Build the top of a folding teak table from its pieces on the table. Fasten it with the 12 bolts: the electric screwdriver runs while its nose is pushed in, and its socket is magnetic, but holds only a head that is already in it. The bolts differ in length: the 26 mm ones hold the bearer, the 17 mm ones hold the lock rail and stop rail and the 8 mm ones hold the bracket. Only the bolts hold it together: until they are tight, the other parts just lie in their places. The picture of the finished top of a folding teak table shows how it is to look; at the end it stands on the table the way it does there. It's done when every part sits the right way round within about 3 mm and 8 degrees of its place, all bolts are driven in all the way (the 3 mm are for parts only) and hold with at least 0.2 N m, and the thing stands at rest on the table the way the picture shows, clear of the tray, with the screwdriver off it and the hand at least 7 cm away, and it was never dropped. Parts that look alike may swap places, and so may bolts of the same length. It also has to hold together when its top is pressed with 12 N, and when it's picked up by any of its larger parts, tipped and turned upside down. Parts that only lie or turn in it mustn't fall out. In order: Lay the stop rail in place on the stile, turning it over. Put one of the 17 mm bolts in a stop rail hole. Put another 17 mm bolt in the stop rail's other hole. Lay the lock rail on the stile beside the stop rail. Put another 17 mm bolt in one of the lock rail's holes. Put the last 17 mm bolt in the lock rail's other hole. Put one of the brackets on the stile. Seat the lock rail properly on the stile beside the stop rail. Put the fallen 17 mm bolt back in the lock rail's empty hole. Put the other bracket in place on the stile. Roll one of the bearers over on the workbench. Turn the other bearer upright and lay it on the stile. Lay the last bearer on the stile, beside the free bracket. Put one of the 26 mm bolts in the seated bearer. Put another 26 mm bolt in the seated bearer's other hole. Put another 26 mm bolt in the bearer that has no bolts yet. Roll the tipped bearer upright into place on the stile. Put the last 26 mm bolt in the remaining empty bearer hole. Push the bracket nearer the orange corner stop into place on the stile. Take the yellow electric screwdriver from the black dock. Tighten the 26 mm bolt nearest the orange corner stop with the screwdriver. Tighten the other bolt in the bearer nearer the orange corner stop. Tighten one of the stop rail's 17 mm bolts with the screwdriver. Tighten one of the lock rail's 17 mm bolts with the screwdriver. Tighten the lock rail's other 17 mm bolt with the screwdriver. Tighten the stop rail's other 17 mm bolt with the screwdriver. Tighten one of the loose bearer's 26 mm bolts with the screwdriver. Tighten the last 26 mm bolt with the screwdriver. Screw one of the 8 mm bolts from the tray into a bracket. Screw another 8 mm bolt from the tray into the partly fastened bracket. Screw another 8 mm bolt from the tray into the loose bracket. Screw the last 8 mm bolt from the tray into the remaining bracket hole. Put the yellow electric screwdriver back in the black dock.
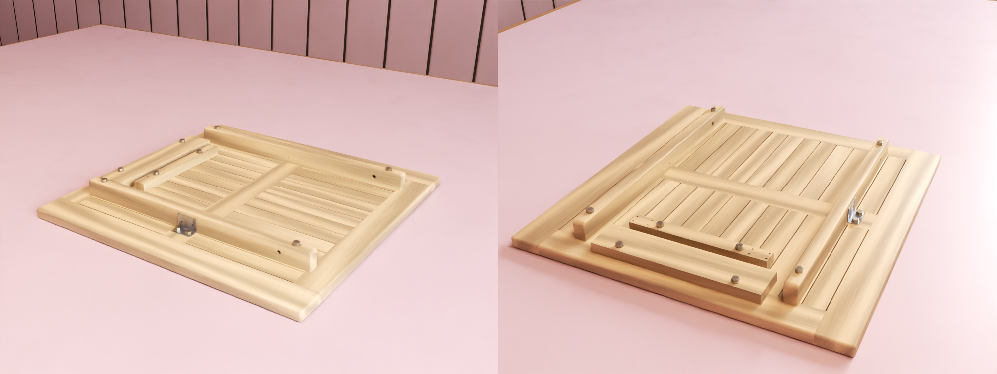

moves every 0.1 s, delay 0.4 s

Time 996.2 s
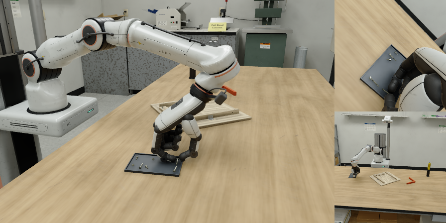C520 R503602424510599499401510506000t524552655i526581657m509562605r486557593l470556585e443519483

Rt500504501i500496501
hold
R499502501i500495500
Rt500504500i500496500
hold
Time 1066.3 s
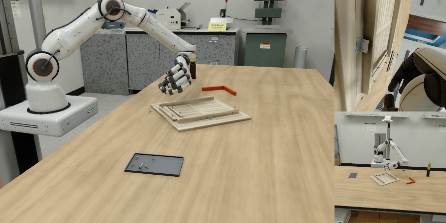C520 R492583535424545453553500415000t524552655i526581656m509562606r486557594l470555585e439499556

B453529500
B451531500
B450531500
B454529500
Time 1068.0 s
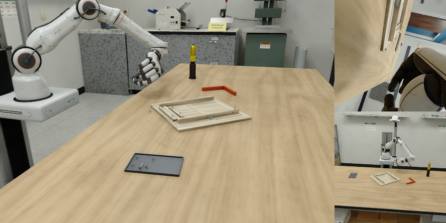C520 R459583575424545453553500415000t524552655i526581656m509562606r486557594l470555585e406499595

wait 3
R499499499500501499500t500499500i500501500
R500499497500503498500
R501499495500505495500
R502499493501508493500
R503499491501510491500
R505499489500512489500
R504499489500513489500
R504499489500514489500
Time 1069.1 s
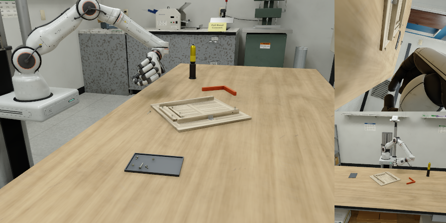C520 R459583574424546455550499414000t524552655i526582656m509562606r486557594l470555585e406499594

R503500489500514489500
R504500489499514489500
R504499489499515489500
R503500489499515490500
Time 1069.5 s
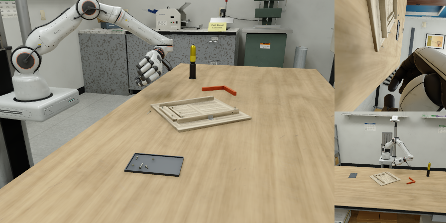C520 R461584571425558467535493407000t524552655i526582656m509562606r486557594l470555585e408498590

R503500489499514490500
R504500490498514490500
R503499490498515491500
R502500489498515492500
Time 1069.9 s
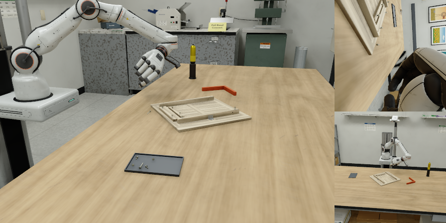C520 R464585567432571485509487401000t524552655i526582656m509562606r486557594l470555585e409498585

R503500489498515492500
R503500490497516491500
R503500491497516492500
R503500491497516492500
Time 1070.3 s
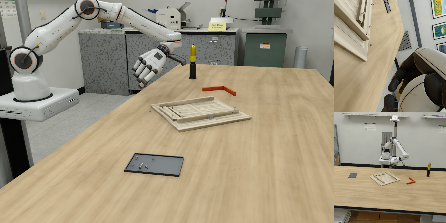C520 R466586563441581497484485402000t524552655i526582656m509562606r486557594l470555585e410498580

R503501490497515493500
R502501490498515493500
R502501491498516493500
R502500490497516494500
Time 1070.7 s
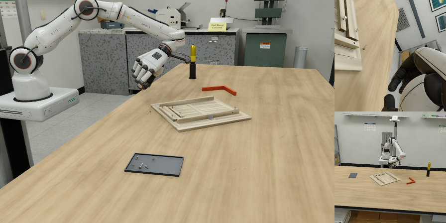C520 R468587560452588507459485410000t524552655i526582656m509562606r486557594l470555585e411499575

R503500490496517494500
R503501491497517495500
R503500492497516495500
R503501491497516495500
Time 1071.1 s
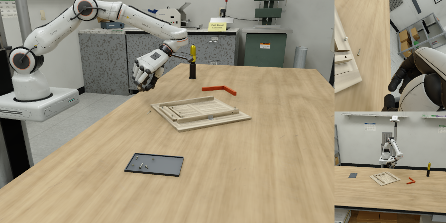C520 R471588556465593513437487423000t524552655i526582656m509562606r486557594l470555585e412499571

R503501491497517495500
R503501491496517496500
R503501492497517496500
R503501492497517496500
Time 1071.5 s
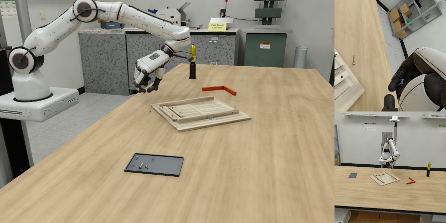C520 R473589552476596515419489442000t524551655i526582656m509562606r486557594l470555585e413500566

R503501491497517497500
R503501491497517498500
R504501491497517498500
R504501492497517498500
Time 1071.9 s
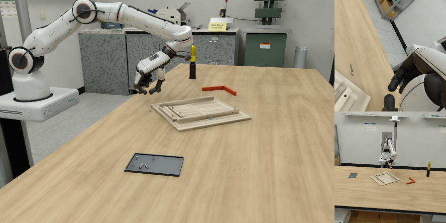C520 R475590549486598514406492466000t524551655i526582656m509562606r486557594l470555585e414502562

R504501492497517498500
R504501492497517498500
R504501491498518498500
R504501491498518499500
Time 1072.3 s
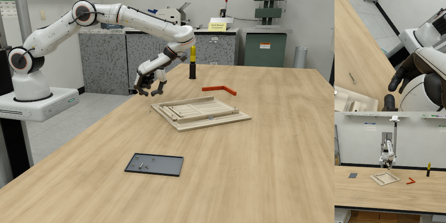C520 R478590545493599511401494492000t524551655i526582656m509562606r486557594l470555585e415504557

R504501491498517500500
R505501492498517500500
R505502491498517500500
R505501491498517500500
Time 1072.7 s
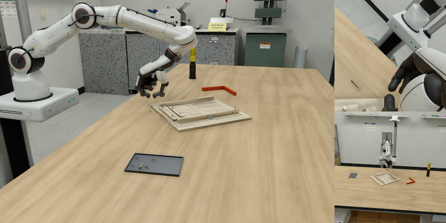C520 R480591542497600508401496516000t524551655i526582656m509562606r486557594l470555585e416506553

R505501492498516500500
R504501493499515501500
R503500495499511500500
R502500496500507500500
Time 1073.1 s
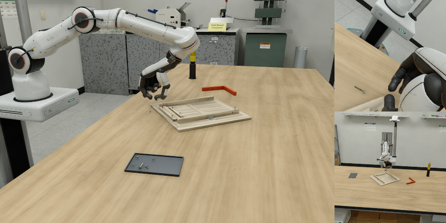C520 R483593538498600504411496545000t524551655i526582656m509562606r486557594l470555585e417510548

R501499498500504499500
hold
hold
hold
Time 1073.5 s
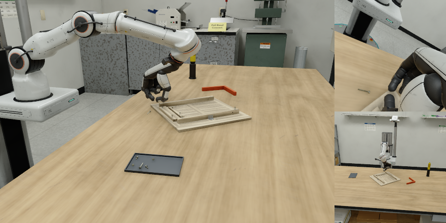C520 R485593535496600502423496564000t524551655i526582656m509562606r486557594l470555585e418513544

hold
hold
hold
hold
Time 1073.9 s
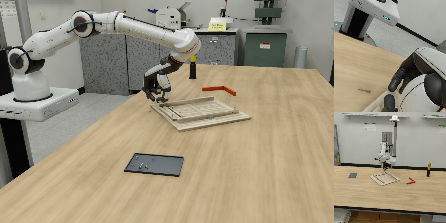C520 R485593534497600502425496566000t524551655i526582656m509562606r486557594l470555585e417513543

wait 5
R495503495
R489507489500501500500
R486509485
R486509484500501500500
R488510488500501500500
R492510492500501500500
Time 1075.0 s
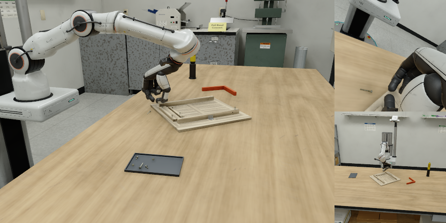C520 R485594533497600502425497566000t524551655i526582656m509562606r486557594l470555585e417513543

R496508496
R498507499
R499504501
hold
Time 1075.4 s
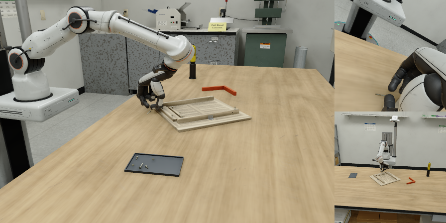C520 R479599527497600502427496568000t524551655i526582656m509562606r486557594l470555585e414510540

hold
hold
hold
hold
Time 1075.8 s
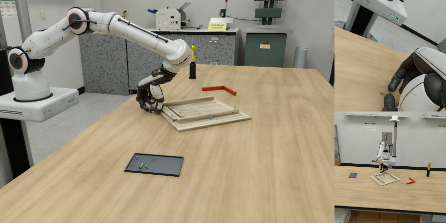C520 R478602526497600502427496568000t524551655i526582656m509562606r486557594l470555585e414510540

R499500499
R499501499
R499502500
R499503500
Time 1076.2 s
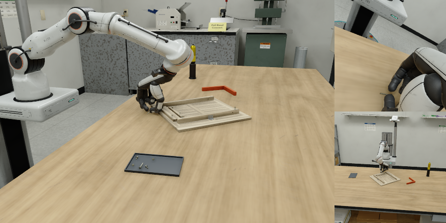C520 R478602526497600502427496568000t524551655i526582656m509562606r486557594l470555585e414510540

hold
hold
R499501501
R499501501
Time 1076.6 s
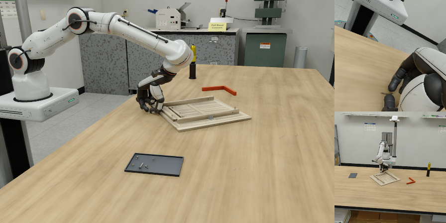C520 R478603526497600502427497568000t524552654i526582656m509562606r486557594l470555585e414510539

Rt500505500i500496500
Ri500495500
Rt500505500
R499500500t500504500i501495500
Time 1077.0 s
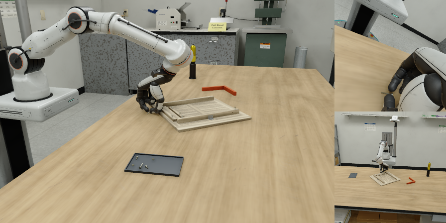C520 R479603526498600501427497568000t525551655i526582656m509562606r486557594l470555585e414510540

Rt500503500
Rt499500500i500499500
Rt500503498i500497498m500500497r500501497l500500498
R499500500i500496498m500499495r500500496l501501496
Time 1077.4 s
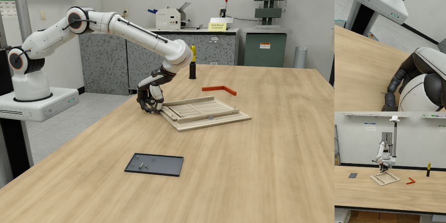C520 R479603526498600501427498568000t525556654i526578657m509562606r486557594l470555585e414510540

Rr500500496
Rm500500495r500500496l501501496
Rm500500495r500500496l501501497
Rr500500496l500501497
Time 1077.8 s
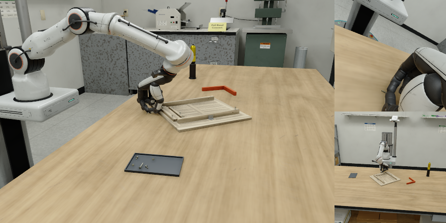C520 R478603526497600502427497568000t525558654i526575656m509562604r486557592l470555584e415510539

Rm500500496r499501496l500501497
R499498500m500500496r499501496l500500497
R499496500m500500496l500501497
R499491500m500501497r500502498
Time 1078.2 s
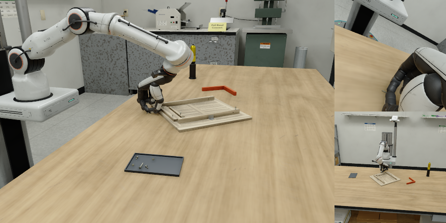C520 R478603526497600502427497568000t524558654i527574656m509562598r486557587l471557579e415511539

R499486500m500501499
R499484500
R499485500l500500501
R499490500m500500501r500500501
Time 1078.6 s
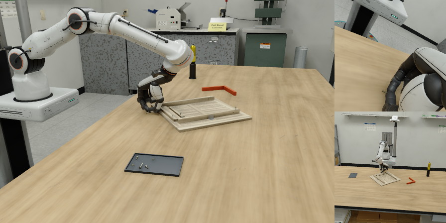C520 R478602526497600502427496568000t524558654i527574656m509562593r486558583l470558575e415510539

hold
hold
Rl500499500
Ri500498499
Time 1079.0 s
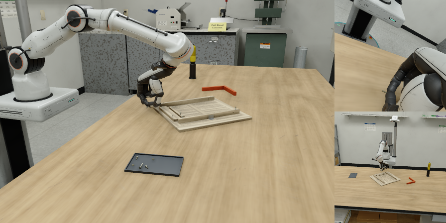C520 R478596526497600502427497568000t524558654i527574656m509563593r486560582l470558575e413508540

hold
hold
hold
hold
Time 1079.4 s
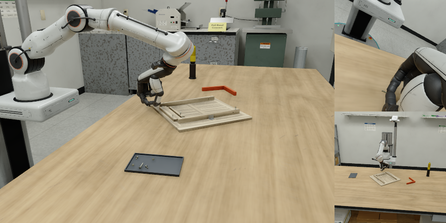C520 R478596526497600502427497568000t524558654i527574656m509563594r486559583l470558576e413508540

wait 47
R500498501501500499500t500502499m500500501l500500501
R501497501502501497500r500500501
R502496502504501495500t500501500m500499502
R503494503506501492500r500499502l501500501
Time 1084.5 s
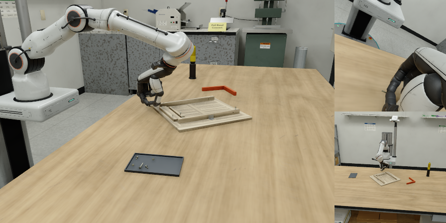C520 R478596526497600502427496568000t524558654i527574656m509563594r486559583l469558575e413508540

R505491504509501490500i500499500m500500502
R506490505511501488500l501499501
R507490505511501486500r500500501l500499501
R507490505511502486500m500500501
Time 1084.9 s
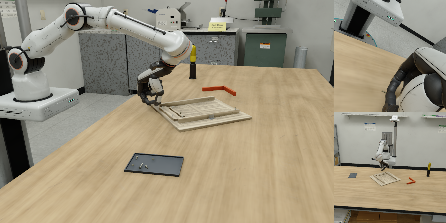C520 R480595527502600506427497568000t524558654i527574656m509562595r486559584l469558576e412507539

R507490505512502486500r500500501l500500501
R508491505512501486500
R507491506512501486500m500500501
R507491506512502486500
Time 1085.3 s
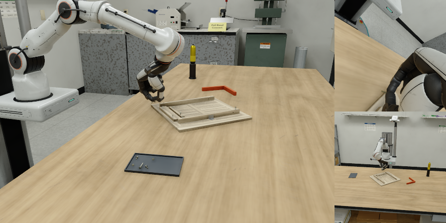C520 R484591530521596521428500570000t524558654i527574656m509563596r486559586l470557578e407501537

R507492506511502487500
R507492506511501487500
R506492506511501487500
R506493505509501488500
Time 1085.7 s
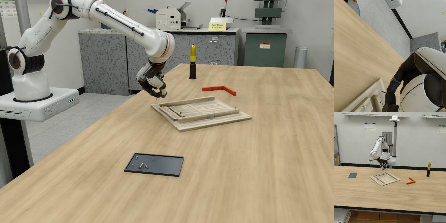C520 R489587534540584536430502571000t524558654i527574656m509562597r486559587l470557578e403496535

R504495504507501491500
R502497503505501494500
R501498502503500497500
hold
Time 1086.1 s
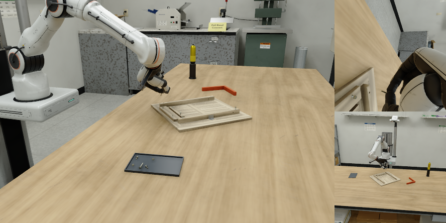C520 R493583537555568548432504573000t524558654i527574656m509562598r486559587l470557578e400494532

hold
hold
hold
hold
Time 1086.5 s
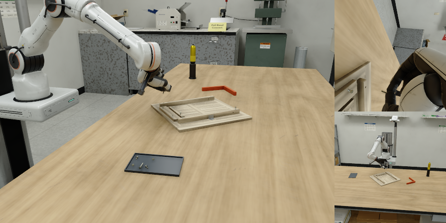C520 R495581538561561551433504574000t524558654i527574656m509562598r486559587l470557578e399494531

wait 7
R499505499r500500501l500500501
R499513498m500500501
R500517497
R500517497
R499512498
hold
Rm500500501
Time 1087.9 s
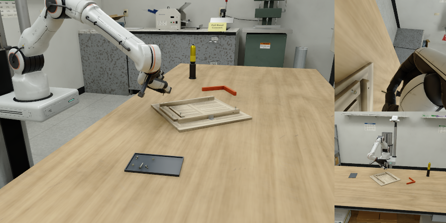C520 R495583538560561551433504574000t524558654i527574656m509562598r486559587l470557579e400496530

Rr500499501
hold
hold
Rl500500501
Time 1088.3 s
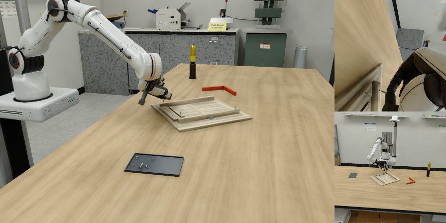C520 R495589537560561552433504574000t524558654i527574656m509562598r486559587l470557579e401498529

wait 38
R499501500
R499503501
R499503501
R500501501
R500500501
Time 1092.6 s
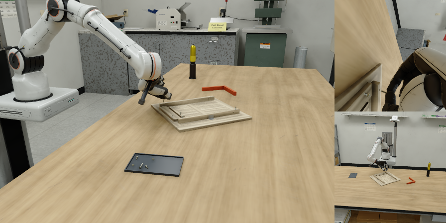C520 R495589537560561552433504574000t524558654i527574656m509562599r486558588l470557580e401498529

R500500502
R499500502
R499500502
hold
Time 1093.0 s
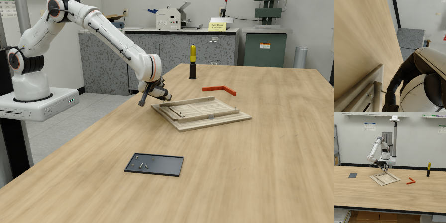C520 R495591538560561552433504574000t524558654i527574656m509562599r486558588l470557580e402499529

R500500501
hold
R499500500
hold
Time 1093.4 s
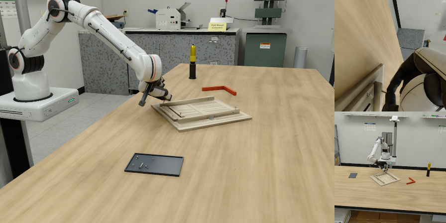C520 R495591538560561552433504574000t524558654i527574656m509562599r486558588l470557580e402499529

hold
hold
hold
hold
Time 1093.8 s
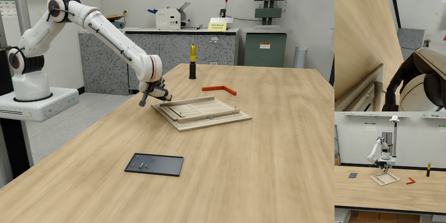C520 R495591538560561552433504574000t524558654i527574656m509562599r486558588l470557580e402499529

hold
hold
hold
R499500500
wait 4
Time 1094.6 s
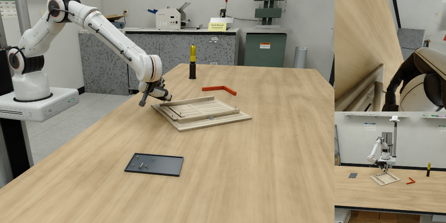C520 R495591538560561552433504574000t524558654i527574656m509562599r486558588l470557580e402499529

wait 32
R498499499502500499500
R498500498504500497500
R498501498506500495500
R497501498508500494500
R497500497508500494500
